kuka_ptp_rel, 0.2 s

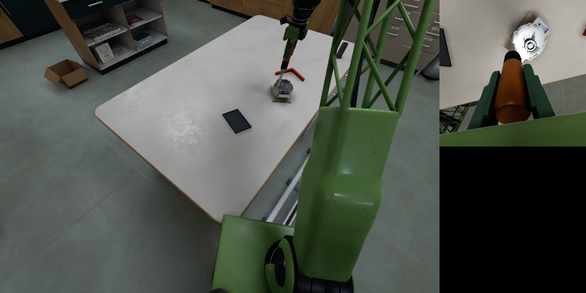R joints -3 37 89 0 54 -55, 913 37 249, 1 1 -100, 84 -54 1, 32. Torso joints 574. Base. Head 10 55. Camera 11 207 724, 57 10 -82, 17 -98 0

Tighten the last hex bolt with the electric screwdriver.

PTP_REL {A1 0.26, A2 -0.09, A3 0.35, A4 0.01, A5 -0.26, A6 -0.26}
GRIP(0.3)
